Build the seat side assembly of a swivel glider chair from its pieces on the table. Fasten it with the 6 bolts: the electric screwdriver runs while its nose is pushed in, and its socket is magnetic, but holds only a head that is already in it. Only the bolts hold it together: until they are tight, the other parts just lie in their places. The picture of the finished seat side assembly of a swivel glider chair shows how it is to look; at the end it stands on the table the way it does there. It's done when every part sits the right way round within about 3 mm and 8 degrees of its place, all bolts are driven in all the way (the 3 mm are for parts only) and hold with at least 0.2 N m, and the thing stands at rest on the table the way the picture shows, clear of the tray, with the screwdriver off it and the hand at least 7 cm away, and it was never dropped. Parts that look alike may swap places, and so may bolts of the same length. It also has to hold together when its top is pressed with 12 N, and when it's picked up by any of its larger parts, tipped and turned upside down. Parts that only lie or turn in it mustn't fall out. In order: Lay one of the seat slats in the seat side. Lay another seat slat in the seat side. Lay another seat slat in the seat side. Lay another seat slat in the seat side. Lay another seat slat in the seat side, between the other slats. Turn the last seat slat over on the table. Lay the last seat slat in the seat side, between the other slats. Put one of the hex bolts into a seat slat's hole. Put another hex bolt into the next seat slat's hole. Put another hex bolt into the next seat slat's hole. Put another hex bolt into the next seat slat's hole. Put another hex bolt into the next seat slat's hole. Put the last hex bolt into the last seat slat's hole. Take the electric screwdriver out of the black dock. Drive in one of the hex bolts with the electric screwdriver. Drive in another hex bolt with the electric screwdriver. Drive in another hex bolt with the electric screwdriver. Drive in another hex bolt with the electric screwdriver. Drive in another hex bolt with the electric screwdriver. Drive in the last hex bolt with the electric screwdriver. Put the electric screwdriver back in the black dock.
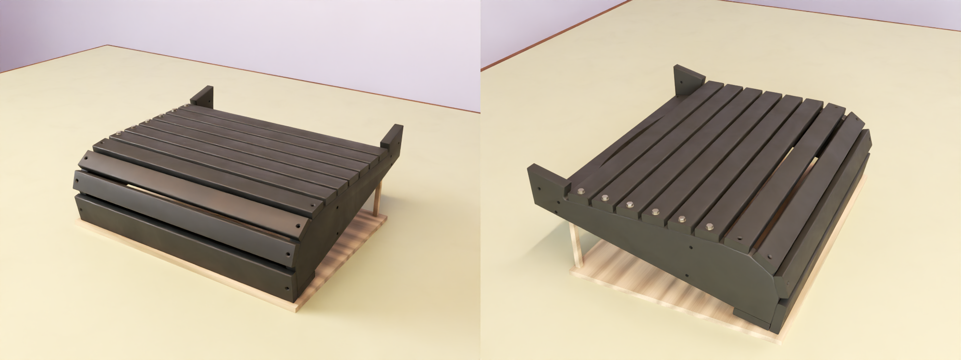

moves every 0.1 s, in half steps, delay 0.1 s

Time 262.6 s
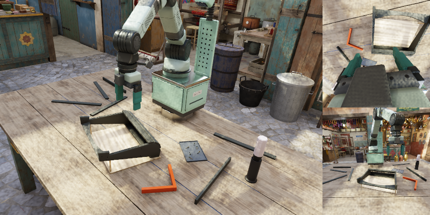C527 R474606459500600500431500572094e504513526

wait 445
R498486504
R499472510500500500460
R496478528500498500460
R491498551500498500460
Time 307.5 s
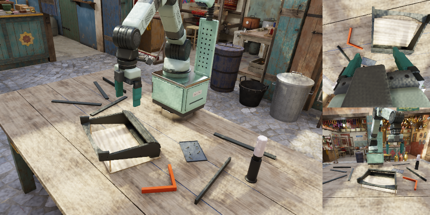C527 R474602460500600500431500572090e504511528

R486514571500496500465
R484524583500496500500
R481530591500496500500
R479534593500496500500
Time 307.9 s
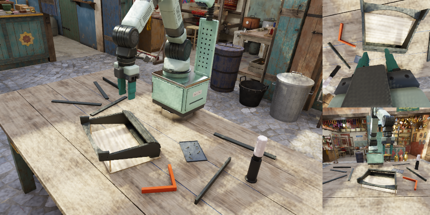C527 R471606476500600500429500570048e504505537

R479534593500496500500
R477534595502496500500
R479534591502496500500
R481536591500496500500
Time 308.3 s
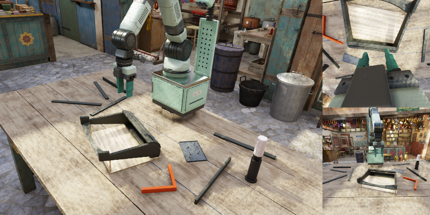C527 R466613497500600500426500568048e503501546

R483536589500496500500
R479538591500496500500
R479538589500496500500
R479538591502496500500
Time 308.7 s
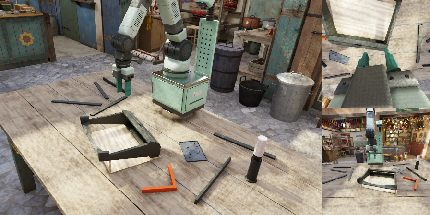C527 R462622517500600499424500565048e500500552

R479540593502496500500
R481540591500496500500
R481540593500496500500
R481538593500496502500
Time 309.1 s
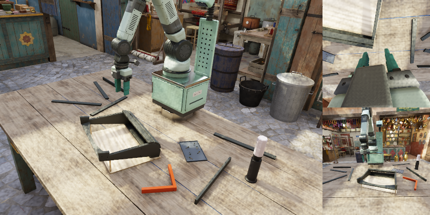C527 R458630537500600500422500563048e493501557

R481538593502496502500
R483538591502496500500
R481542589500496500500
R479546589500496500500
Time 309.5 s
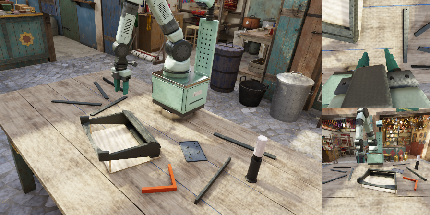C527 R454639557500600500420500561048e483503565

R479548587
R478548583502496500500
R478546583
R481544585500496502500
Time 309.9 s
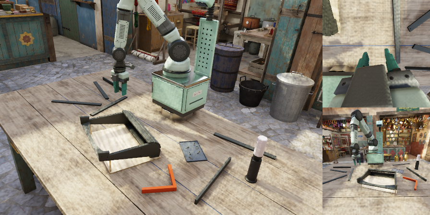C527 R449650576500600500419500558048e470511577

R483546585500496502500
R484546583500496500500
R482546583
R482546577502498500500
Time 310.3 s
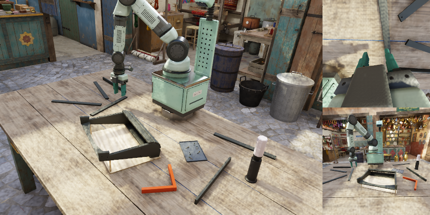C527 R445660594500600499417500556048e461520592

R485548563502496500500
R490546543
R495538524
R499528510
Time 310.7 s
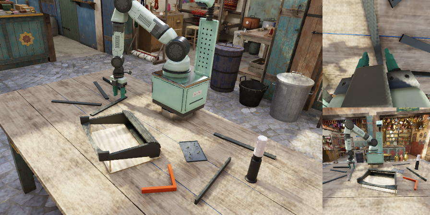C527 R443670606500600500416500554048e456529603

R498516502
R500506500
hold
hold
hold
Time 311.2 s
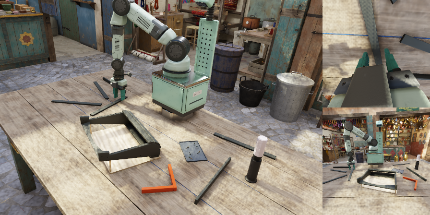C527 R443673607500600500416500554048e453533604

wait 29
R500500500500500500492
R498502498
R496506494
R496508494
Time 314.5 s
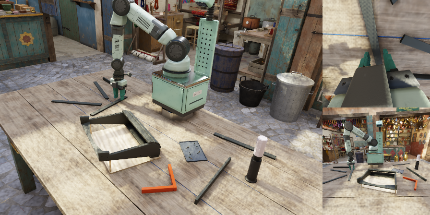C527 R442673607500600500416500554040e453533604

R496508494
R496506494
R496508494
R496508492
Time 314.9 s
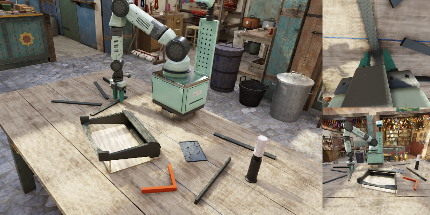C527 R441675605500600500416500554040e452535603

R496508492
R496506496
R498506498
hold
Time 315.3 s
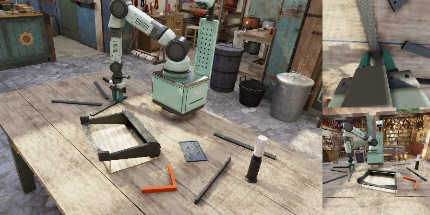C527 R440676604500600500416500554040e451536601

R500506500
R500506502
R500506502
R500500500
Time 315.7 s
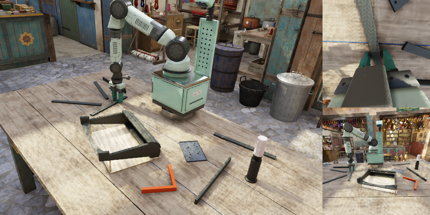C527 R440677604500600500416500554040e450537601

hold
hold
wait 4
R500494500
R500490500500502500470
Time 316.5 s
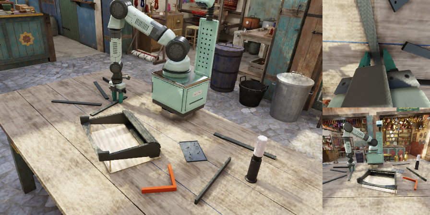C527 R440677604500600500416500554040e450537601

hold
R500498500
hold
hold
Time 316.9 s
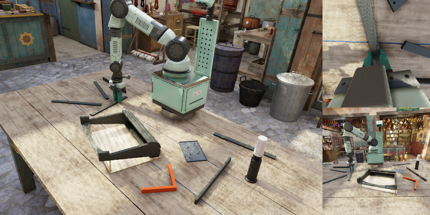C527 R440676604500600500416500555023e451536601

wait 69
R500496500
R500480498
R502460494500498500500
R503440482498494500500
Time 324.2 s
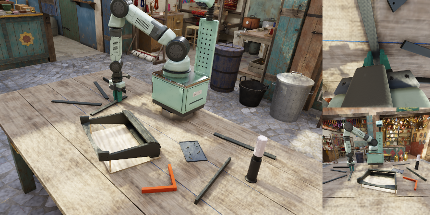C527 R440674604500600500416500555023e452535601

R504428468498488500500
R510422453500484500500
R515420439500480500500
R514424431500478500500
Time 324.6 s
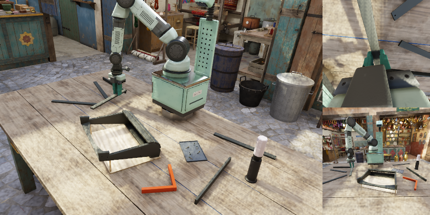C527 R442659598500600500412500548023e461521596

R514430427500478500500
R514440421500476500500
R516454417498474498500
R515472409498472498500
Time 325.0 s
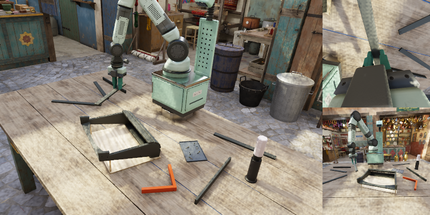C527 R445644582499600501405499532023e473509586

R513486403500470500500
R515494403500468500500
R515498401498468500500
R517500405498470500500
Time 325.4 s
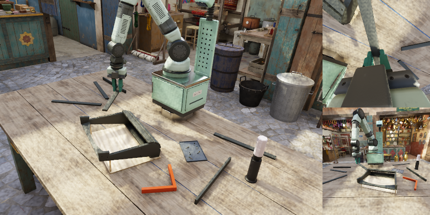C527 R448640561500600501400500509023e477506574

R519500403500468500500
R519500401500468500500
R517502403498470500500
R519504403498468500500
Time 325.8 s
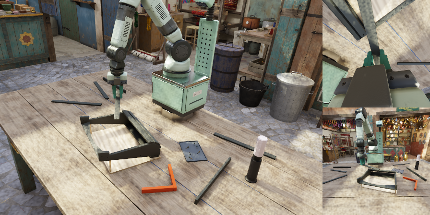C527 R451640540500600501401500486023e478507563

R521504403498468500500
R519504409500472500500
R516506417500474500500
R512516431498478500500
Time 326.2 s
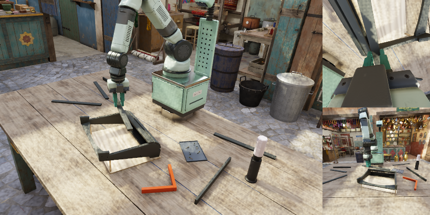C527 R455641519500600500407500464023e478511552

R507526452498484500500
R504530472
R499526488
R500516498
